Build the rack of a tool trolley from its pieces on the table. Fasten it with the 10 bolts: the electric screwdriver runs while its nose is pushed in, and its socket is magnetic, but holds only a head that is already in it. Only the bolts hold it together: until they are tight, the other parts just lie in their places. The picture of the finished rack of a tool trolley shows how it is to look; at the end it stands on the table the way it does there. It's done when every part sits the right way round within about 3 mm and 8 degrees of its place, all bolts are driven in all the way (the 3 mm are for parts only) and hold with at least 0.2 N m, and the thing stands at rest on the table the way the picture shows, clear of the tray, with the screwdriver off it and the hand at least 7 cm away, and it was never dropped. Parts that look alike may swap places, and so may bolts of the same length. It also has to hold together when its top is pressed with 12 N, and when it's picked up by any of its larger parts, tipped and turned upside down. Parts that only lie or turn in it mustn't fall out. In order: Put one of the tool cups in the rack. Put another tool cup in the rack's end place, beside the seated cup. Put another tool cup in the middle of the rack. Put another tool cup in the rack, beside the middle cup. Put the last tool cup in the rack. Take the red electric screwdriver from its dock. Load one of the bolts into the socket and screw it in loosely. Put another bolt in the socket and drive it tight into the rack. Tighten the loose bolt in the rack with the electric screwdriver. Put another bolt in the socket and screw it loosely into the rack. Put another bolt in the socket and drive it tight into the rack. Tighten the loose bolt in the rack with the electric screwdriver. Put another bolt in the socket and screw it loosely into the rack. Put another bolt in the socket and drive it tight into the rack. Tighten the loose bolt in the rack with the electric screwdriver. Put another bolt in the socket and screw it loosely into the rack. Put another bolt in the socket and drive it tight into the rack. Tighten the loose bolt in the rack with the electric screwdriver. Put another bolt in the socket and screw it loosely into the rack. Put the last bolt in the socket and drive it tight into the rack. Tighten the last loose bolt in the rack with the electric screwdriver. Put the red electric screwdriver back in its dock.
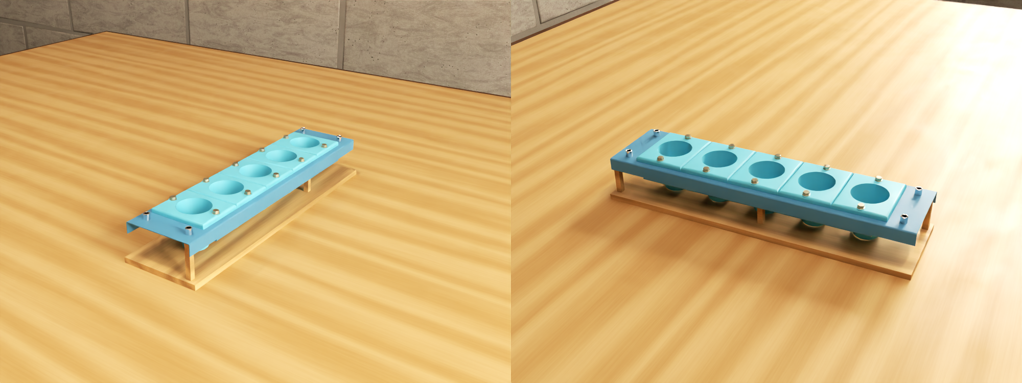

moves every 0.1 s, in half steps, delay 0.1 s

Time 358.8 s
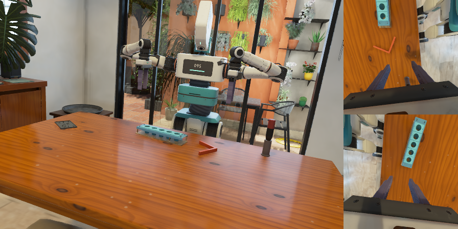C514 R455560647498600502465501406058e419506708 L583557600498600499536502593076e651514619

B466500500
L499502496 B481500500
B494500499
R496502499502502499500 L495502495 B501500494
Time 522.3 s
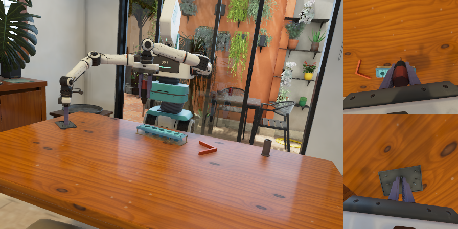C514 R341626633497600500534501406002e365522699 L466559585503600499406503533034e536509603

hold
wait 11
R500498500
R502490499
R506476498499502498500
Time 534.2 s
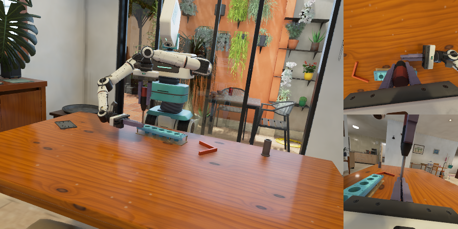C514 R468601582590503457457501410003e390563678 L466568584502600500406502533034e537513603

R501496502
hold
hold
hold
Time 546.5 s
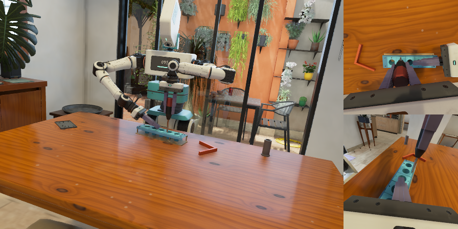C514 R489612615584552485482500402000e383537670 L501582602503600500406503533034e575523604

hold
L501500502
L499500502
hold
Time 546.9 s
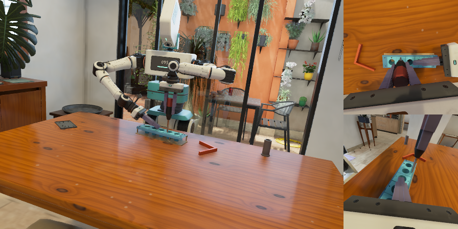C514 R489612615584552485482500402000e383537670 L501582603502600499406503533034e575523605

L498500499
hold
L499500496
L501500496
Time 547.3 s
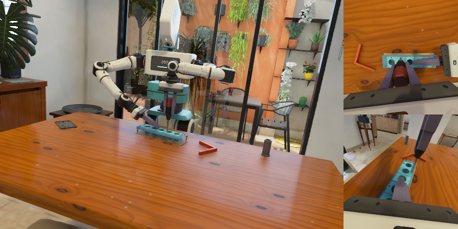C514 R489612615584552485482500402000e383537670 L501582603503600499406503533034e574523604

L503500497
L502500499
L502500501
L501500502
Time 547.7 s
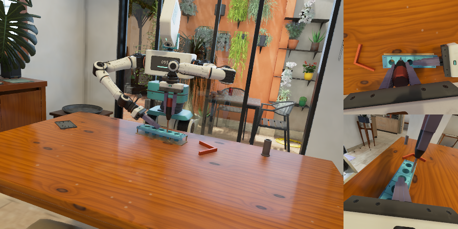C514 R489612615584552485482500402000e383537670 L501582603502600500406502533034e575523605

hold
L498500501
hold
L499502498
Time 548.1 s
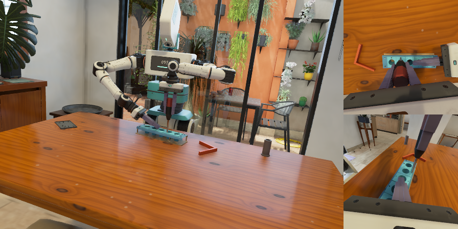C514 R489612615584552485482500402000e383537670 L501582603503600499406503533034e575523605

L500504500
L500506500
L500508500
L500508500
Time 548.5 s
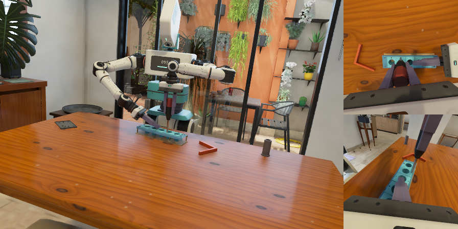C514 R489612615584552485482500402000e383537670 L501583603503600499406503533034e575523604

L500508500
hold
hold
hold
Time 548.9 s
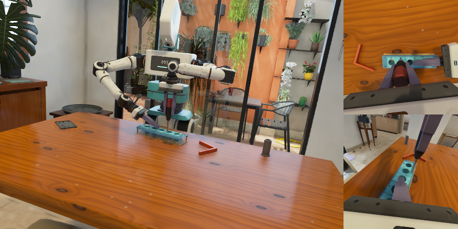C514 R489612615584552485482500402000e383537670 L501583603503600499406503533034e575523604

hold
hold
hold
L502508499
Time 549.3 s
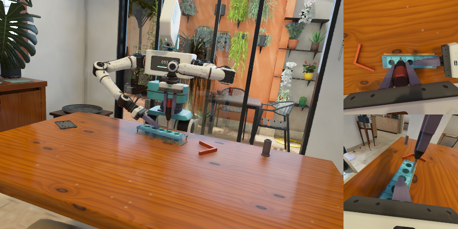C514 R489612615584552485482500402000e383537670 L501583603503600499406503533034e575523604

hold
L502504499
L500500500
L500496500
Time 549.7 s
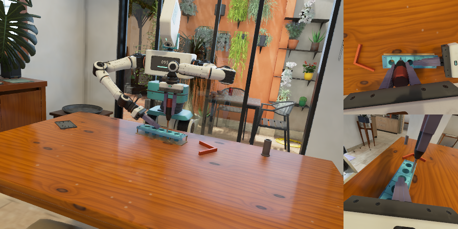C514 R489612615584552485482500402000e383537670 L501583603502600499406503533034e575523605

L500492500
L502490499
L499486498
L500484500
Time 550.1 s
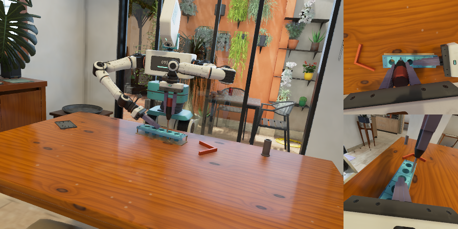C514 R489612615584552485482500402000e383537670 L501582603503600499406503533034e575523605

L498486501
L500486500
L499486498
L499486498
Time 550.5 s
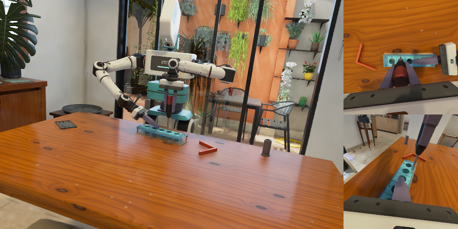C514 R489612615584552485482500402000e383537670 L501579603503600499406503533034e575522604

L500488500
L500488500
L501488502
L501488504
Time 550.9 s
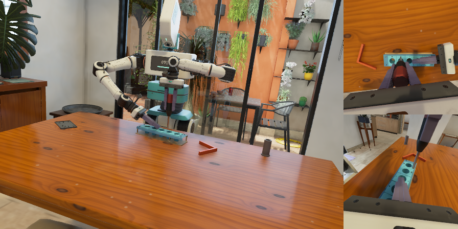C514 R489612615584552485482500402000e383537670 L501576603503600499406503533034e574521604

L503492503
hold
hold
hold
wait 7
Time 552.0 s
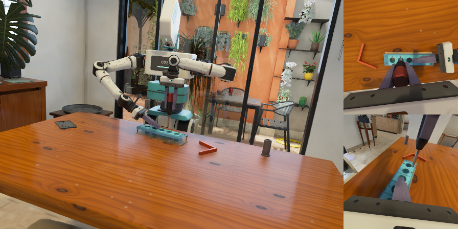C514 R489612615584552485482500402000e383537670 L501575603503600499406503533034e575520604

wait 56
L496498499
R499506502 L488494493
R499500502 L475486486
R501490502 L461478478
R498476501502502501500 L447472473
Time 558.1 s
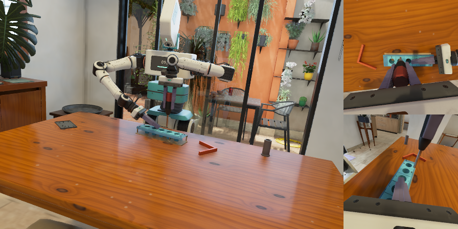C514 R489612616584552485482500402000e383536670 L499574602503600500406503533034e572519604

R490464501506504500500 L433466469
R478462504515508500509 L426462465
R458470507528516503500 L420458460
R436484510541526505500e484424511 L420460460
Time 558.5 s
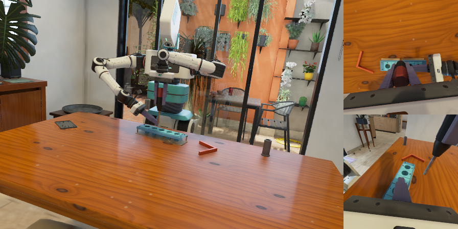C514 R486606616583553485479506402000e380529670 L485568595503600500406503533034e557516601

R414498513554536508500 L429464462
R403506517562542508500 L443470468
R400508515562546508500e489438526 L461478478
R402508515560548508500e486454531 L478486488
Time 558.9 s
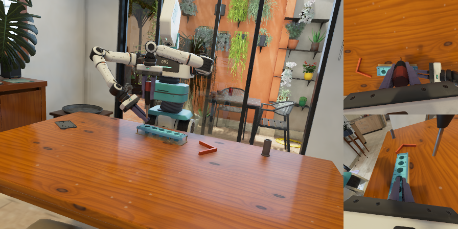C514 R468605620577563487454539420008e377512674 L469560587503600500406503533034e540510602

R400508515561552510500e485464535 L490494494
R397510516559554511500e485468535 L498496499e501492502
R399510516555554512500e485476535
R400510515553556510500e486482533
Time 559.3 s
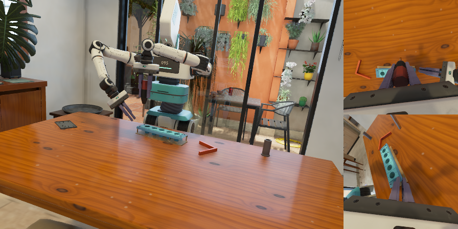C514 R446606625568573489428562468008e374504682 L466559585503600499406503533034e536509603

R397512516553560512500
R394512515551562513500
R396510514545562512500
R399510516543562513500
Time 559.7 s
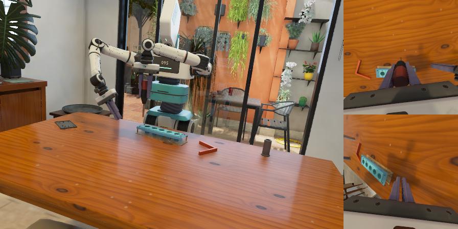C514 R424608629557582491423557528008e370501690 L466559585503600499406503533034e536509603

R397510516541566513500
R397510516539570514500
R399510516537568515500
R399508518533568516500e488516524
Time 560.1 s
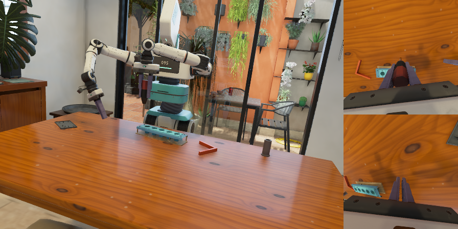C514 R402609633545589492446535577008e367502698 L466559585503600499406503533034e536509603

R399508518531572516500e486526531
R395508519530574517500e487528527
R399506516525574516500e489530522
R400506513521574517500e491532519
